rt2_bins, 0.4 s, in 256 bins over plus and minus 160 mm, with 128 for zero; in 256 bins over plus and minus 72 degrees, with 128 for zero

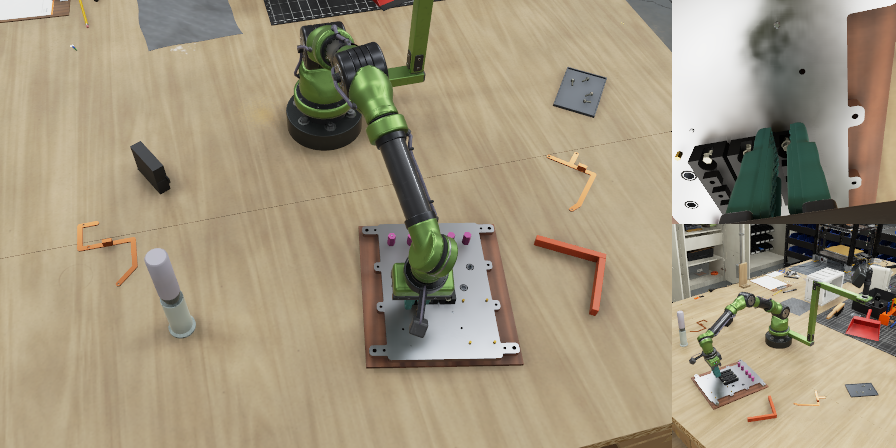R 514 40 48, -22 5 -98, -22 -97 0, 12. Camera 1047 -240 1033, -59 15 -79, 24 97 0

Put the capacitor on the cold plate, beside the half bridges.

0 126 126 135 128 128 128 222
